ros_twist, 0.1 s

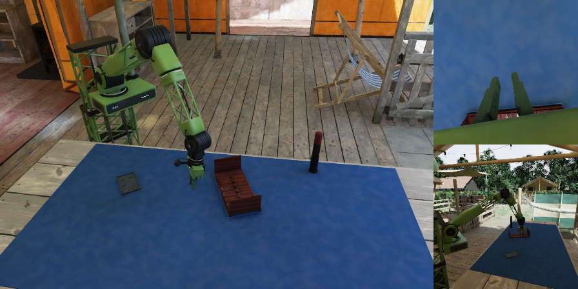R 931 -97 74, -6 -16 -98, -91 40 -1, 24. Base. Camera 1899 -779 1097, -63 54 -56, 67 74 -3

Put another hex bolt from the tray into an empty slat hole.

twist: {linear: {x: -0.201, y: -0.109, z: 0.018}, angular: {x: -0.56, y: 0.25, z: 0.11}}
gripper: {position: 0.024}
cmd_vel: {linear: {x: 0.000, y: 0.000}, angular: {z: 0.00}}
